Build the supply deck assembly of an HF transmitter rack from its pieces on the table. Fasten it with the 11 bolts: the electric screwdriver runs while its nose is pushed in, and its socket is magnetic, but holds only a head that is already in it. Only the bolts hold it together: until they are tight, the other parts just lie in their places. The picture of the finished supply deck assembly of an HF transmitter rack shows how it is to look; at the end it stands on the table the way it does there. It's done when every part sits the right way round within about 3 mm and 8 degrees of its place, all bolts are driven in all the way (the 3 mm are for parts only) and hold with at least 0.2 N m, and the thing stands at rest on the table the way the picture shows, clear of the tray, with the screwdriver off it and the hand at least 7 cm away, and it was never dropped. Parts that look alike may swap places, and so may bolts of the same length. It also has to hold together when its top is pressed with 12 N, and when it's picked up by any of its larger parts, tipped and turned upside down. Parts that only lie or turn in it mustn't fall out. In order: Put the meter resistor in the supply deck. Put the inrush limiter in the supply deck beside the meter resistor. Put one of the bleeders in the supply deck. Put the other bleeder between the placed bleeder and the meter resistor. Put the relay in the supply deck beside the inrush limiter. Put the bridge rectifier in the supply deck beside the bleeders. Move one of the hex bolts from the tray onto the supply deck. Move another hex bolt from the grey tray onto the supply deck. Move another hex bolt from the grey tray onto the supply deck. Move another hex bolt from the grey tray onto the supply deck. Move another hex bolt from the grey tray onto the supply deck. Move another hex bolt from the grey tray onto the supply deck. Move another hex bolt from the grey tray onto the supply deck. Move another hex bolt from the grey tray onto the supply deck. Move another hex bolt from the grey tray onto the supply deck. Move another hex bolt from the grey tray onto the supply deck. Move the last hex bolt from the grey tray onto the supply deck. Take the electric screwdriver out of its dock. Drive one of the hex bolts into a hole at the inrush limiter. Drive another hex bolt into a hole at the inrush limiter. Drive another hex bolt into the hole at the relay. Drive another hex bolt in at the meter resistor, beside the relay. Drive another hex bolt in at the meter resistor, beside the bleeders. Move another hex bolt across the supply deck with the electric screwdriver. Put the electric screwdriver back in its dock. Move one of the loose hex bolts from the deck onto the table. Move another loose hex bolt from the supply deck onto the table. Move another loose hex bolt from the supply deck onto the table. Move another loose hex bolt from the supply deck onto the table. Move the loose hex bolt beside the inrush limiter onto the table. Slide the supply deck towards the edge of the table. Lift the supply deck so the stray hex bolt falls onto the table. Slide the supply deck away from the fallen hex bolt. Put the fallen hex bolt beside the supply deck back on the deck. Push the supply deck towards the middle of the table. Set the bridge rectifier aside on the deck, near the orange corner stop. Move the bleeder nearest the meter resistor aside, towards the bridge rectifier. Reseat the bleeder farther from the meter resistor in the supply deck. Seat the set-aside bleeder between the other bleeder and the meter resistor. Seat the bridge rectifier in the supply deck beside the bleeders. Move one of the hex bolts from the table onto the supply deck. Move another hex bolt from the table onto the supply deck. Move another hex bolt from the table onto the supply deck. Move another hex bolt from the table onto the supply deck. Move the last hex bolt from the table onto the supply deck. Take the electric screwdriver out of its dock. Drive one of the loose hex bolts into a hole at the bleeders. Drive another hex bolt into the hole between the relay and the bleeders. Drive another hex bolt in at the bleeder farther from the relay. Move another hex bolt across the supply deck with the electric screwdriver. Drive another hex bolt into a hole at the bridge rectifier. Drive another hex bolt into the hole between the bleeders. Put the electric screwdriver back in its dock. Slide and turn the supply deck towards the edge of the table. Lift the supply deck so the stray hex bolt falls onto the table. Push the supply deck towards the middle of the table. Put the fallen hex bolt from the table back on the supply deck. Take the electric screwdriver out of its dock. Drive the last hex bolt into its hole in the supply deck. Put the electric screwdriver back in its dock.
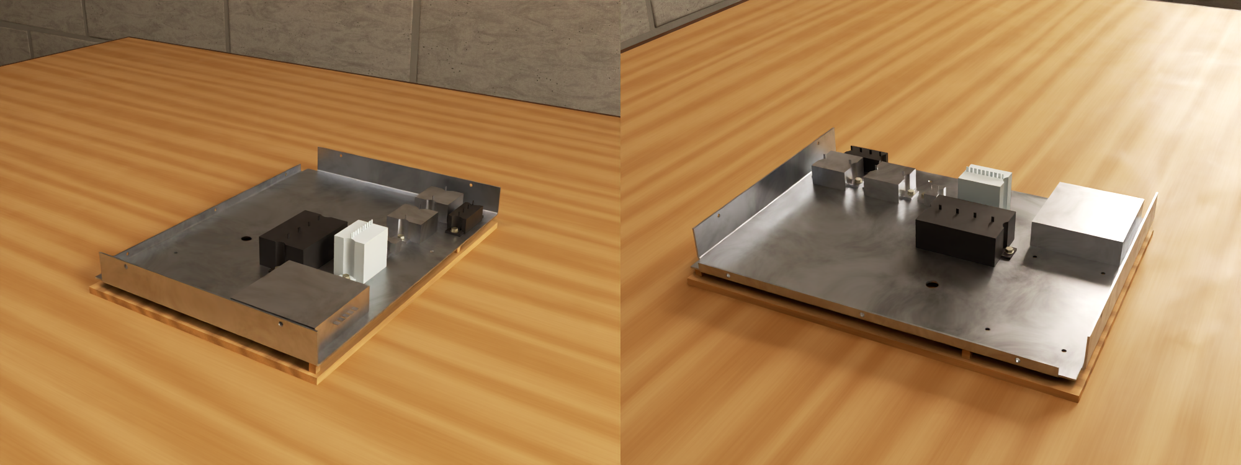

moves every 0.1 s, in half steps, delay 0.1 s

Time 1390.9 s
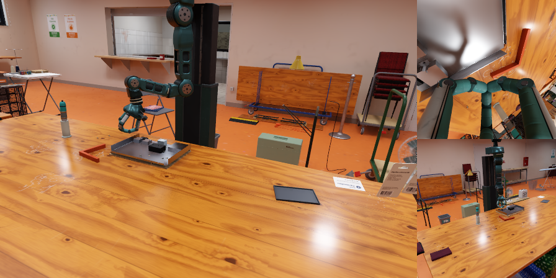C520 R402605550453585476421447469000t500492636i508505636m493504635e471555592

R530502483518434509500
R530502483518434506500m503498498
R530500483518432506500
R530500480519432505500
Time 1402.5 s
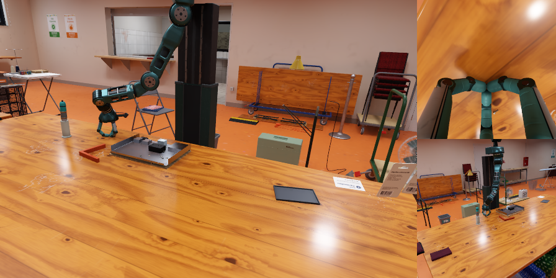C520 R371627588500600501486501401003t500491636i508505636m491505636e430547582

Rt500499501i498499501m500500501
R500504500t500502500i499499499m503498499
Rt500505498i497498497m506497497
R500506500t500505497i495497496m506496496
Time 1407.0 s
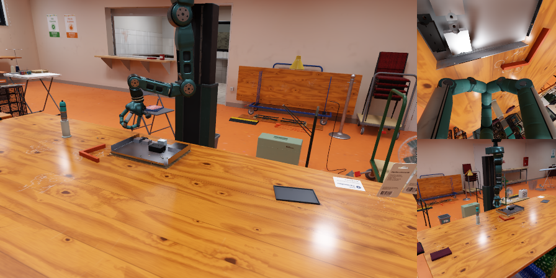C520 R401605564453586478424448460000t500492635i506504635m492504635e475555592

R543504461476564481500
R545502460480564475500
R547498456484564472500
R547498450489564468500
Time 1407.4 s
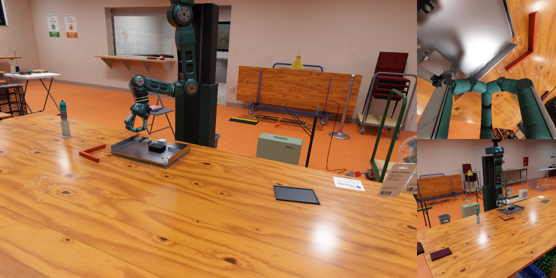C520 R410606556457589487410457507000t500492635i506504635m492504635e477554595

R548498445490564466500
R549498441492564468500
R553496435494564468500
R554496434496566470500
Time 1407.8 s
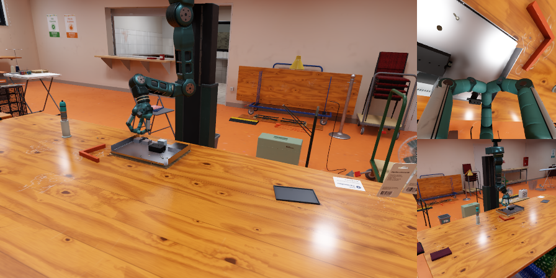C520 R421605544474597498416479551000t500492635i506504635m492504635e473555595

R554498434495566473500
R557508434494568477500
R560516432493568482500
R558522436494564487500
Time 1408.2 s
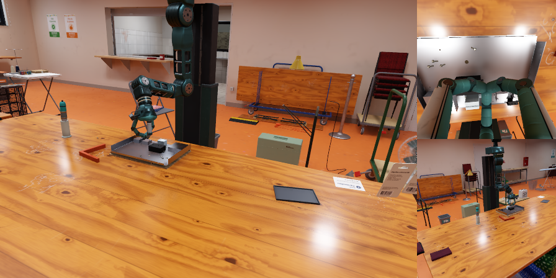C520 R434606531493600503448493585000t500492635i506504635m492504635e470555594

R555526441492558491500
R544530450493546495500
R533530462493532498500
R521524475494518499500
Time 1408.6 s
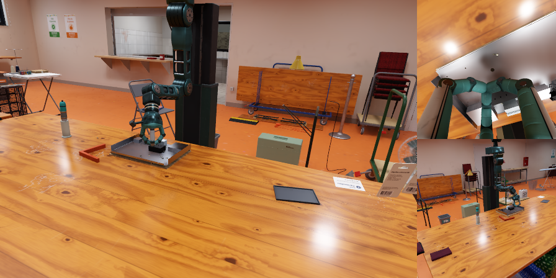C520 R445611520500600502483498598000t500492635i506504635m492504635e469555596

R512516490497508500500
R503508497497504500500
R500504500
hold
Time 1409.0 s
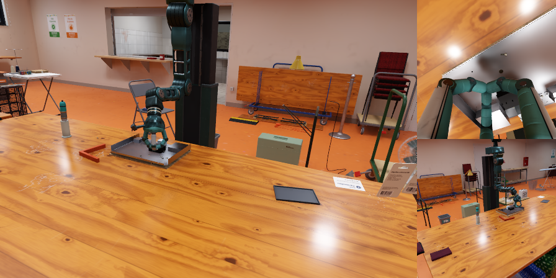C520 R447614517500600499489501599000t500492635i506504635m492504635e469555597

hold
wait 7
R502504499
R502508499
R502516499
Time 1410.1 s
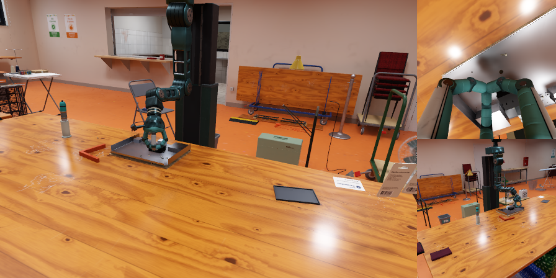C520 R447614517500600499489501599000t500492635i506504635m492504635e469555597

R503524497
R503528497
R502528499
R503522500
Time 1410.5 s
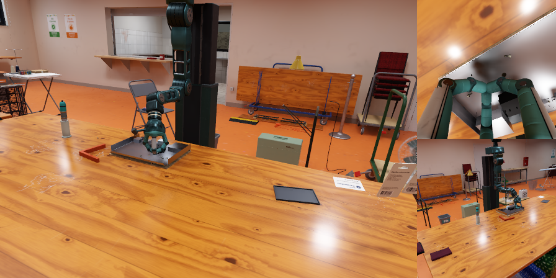C520 R448619517500600499489501599000t500492635i506504635m493504635e468555596

R503516500
R501510502
Rt500502499i498499498m502499498
Rt500501500i501500500m501500500
